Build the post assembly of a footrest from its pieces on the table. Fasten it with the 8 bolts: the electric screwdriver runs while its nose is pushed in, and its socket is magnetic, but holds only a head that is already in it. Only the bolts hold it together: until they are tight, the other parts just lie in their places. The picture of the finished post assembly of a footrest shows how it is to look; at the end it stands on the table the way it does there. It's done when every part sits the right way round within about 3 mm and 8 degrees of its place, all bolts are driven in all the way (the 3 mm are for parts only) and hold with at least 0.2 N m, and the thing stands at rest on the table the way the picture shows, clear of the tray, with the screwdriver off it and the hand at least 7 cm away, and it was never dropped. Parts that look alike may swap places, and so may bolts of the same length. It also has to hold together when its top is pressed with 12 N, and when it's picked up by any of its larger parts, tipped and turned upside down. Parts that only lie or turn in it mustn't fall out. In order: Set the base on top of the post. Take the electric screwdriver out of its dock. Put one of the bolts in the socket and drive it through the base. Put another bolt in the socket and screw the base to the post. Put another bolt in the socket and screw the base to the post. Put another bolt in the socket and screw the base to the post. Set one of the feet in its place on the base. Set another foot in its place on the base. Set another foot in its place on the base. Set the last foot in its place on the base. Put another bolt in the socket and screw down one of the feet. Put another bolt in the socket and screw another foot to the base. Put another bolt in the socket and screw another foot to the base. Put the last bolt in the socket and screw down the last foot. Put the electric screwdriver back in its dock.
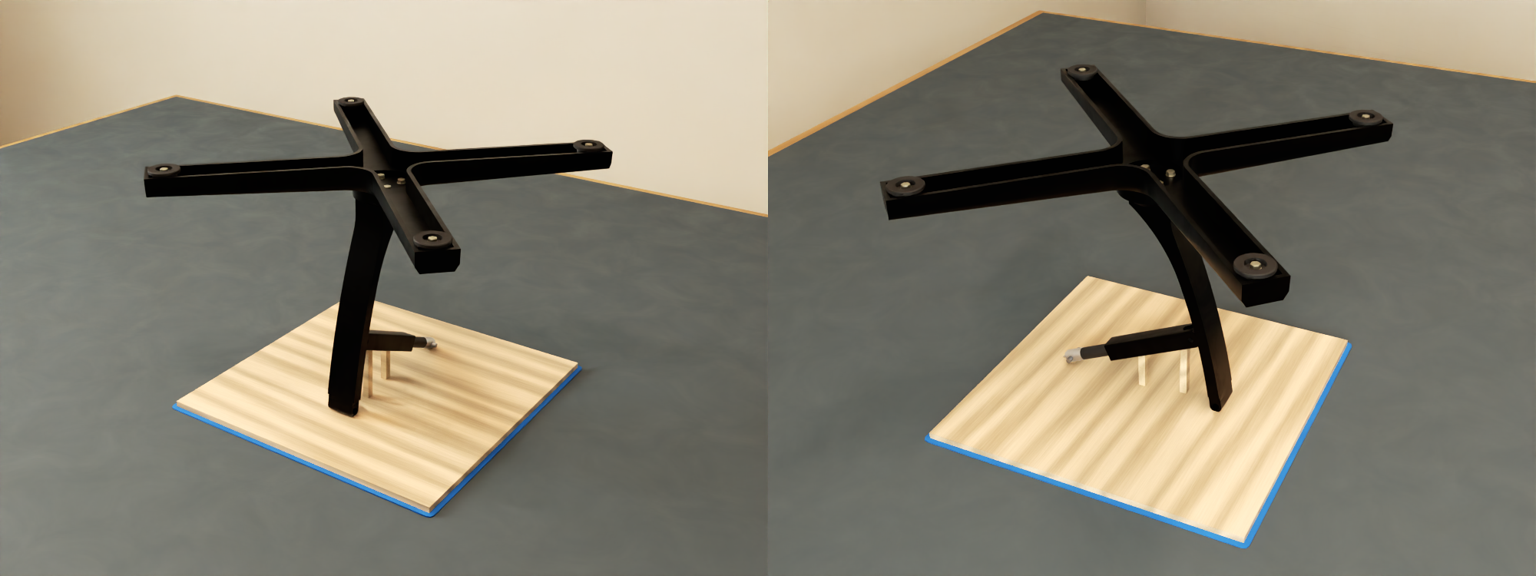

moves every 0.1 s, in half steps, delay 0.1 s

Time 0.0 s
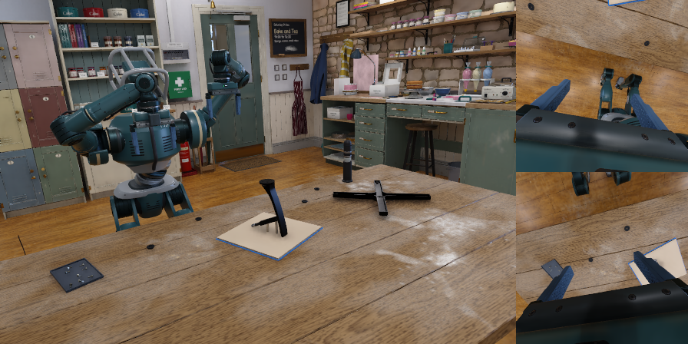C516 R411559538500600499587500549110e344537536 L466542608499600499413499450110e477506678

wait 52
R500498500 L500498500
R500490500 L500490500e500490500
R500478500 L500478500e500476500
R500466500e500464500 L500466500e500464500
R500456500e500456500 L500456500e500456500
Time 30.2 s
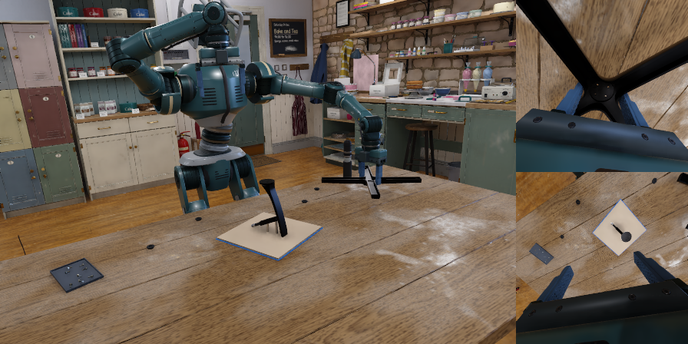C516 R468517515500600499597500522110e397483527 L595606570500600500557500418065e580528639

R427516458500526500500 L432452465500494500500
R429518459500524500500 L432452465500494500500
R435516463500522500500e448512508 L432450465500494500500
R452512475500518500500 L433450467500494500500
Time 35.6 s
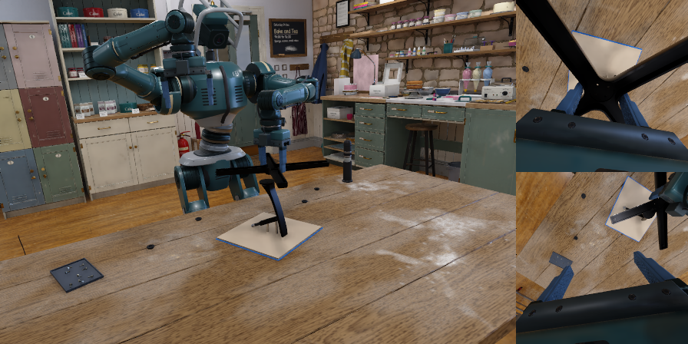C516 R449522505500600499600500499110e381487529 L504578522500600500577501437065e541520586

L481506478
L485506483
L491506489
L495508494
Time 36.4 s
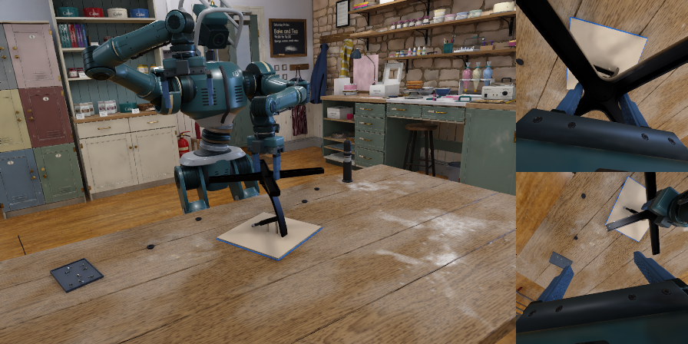C516 R449522505500600499600500499110e381487529 L500581517500600500577500436065e535522583

L500502500
hold
L500500500
hold
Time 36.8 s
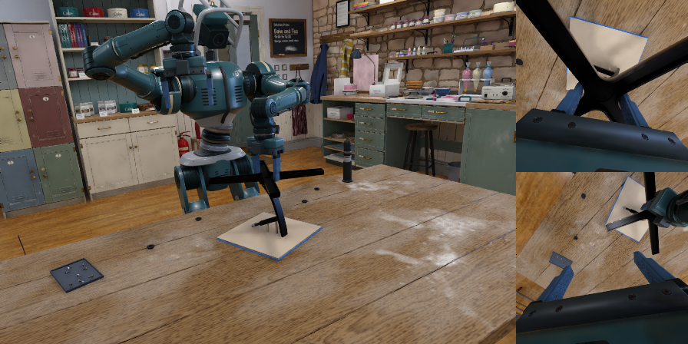C516 R449522505500600499600500499110e381487529 L500582517500600500577500436065e535522583

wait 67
L500500500500500500515
hold
hold
hold
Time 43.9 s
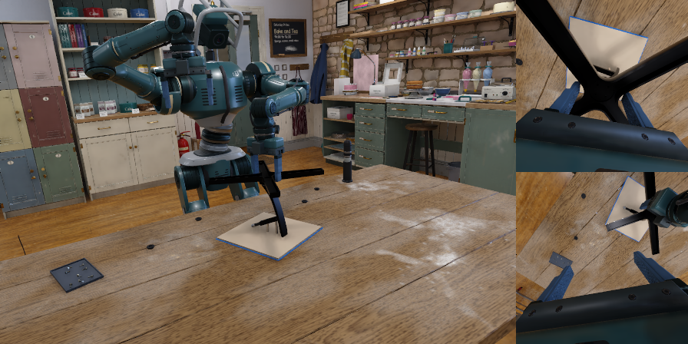C516 R449522505500600499600500499110e381487529 L500582517500600500577500436080e535522583

hold
L500496500
L500486500
L500472500
L502464504502498501500
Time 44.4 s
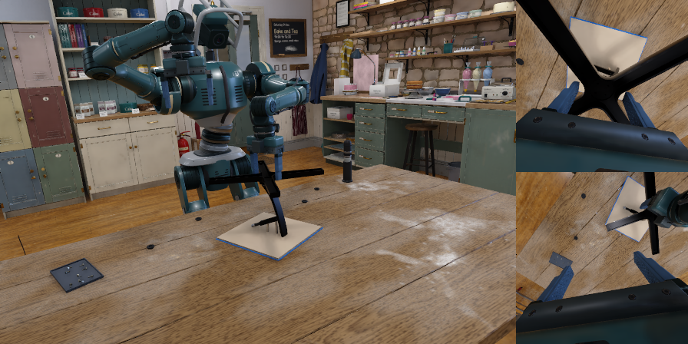C516 R449522505500600499600500499110e381487529 L500579517500600500577500436080e535521583

L508458513502492501500
L521460529503484502480
L537472552505470503500
L549486570508460506500
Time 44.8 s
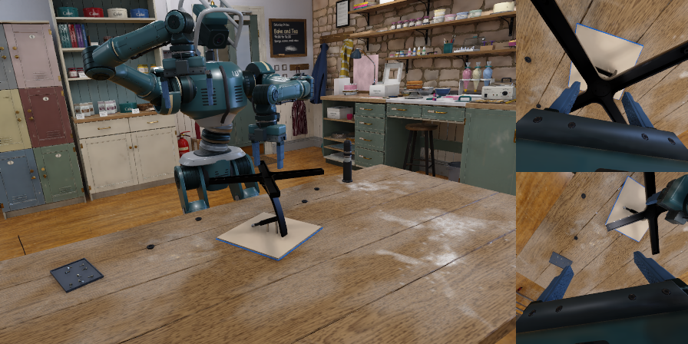C516 R449522505500600499600500499110e381487529 L504571523499600502584502446068e543517587

L557496580509454508500
L561500585510450510500e585502567
Re503498499 L561502588512450508500
L560502587510450507500e574504577
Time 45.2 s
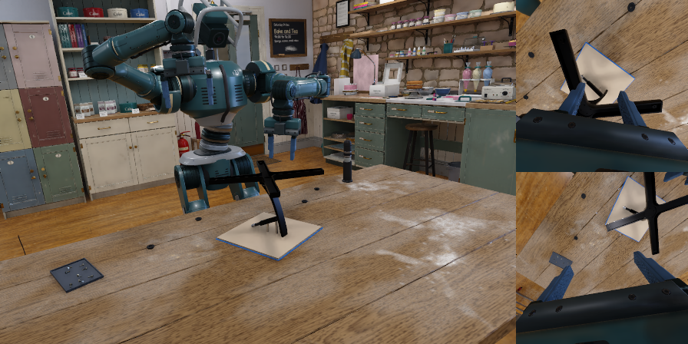C516 R449521505500600499600500499110e381486529 L517570539492599506597510478060e561518601

L561506588512450508500
L563498584512450508500
L562502586512450508500
R500500500 L559502584510452507500
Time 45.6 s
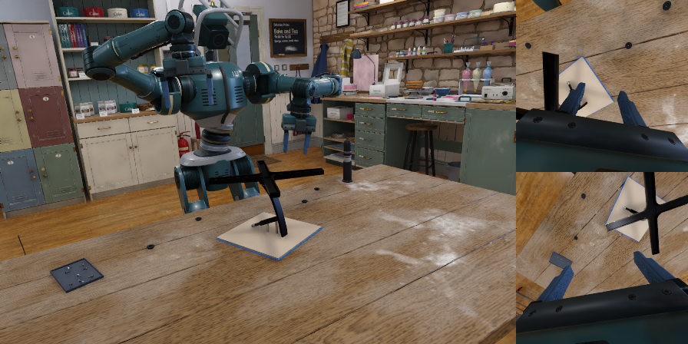C516 R449522505500600499600500499110e382488529 L530571556484598509598515514060e574519619

L559502584510452507500
L560500582510452507500
L562500583512450508500
L559502584512450508500
